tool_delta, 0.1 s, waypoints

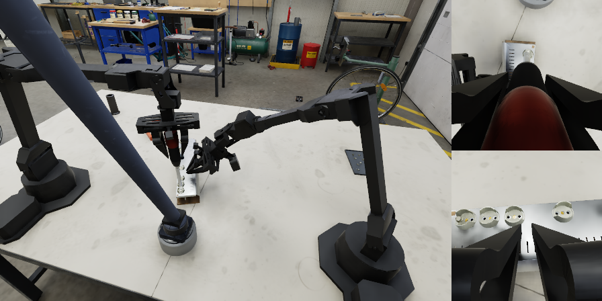R -114 512 563, -70 71 -9, -12 0 99, 9. L -136 379 488, 2 100 -1, -99 2 -14, 34. Camera 571, 0 60 80, 100 -1 0

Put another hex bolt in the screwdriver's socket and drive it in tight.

R494486466501500499500 L500500501500500500491
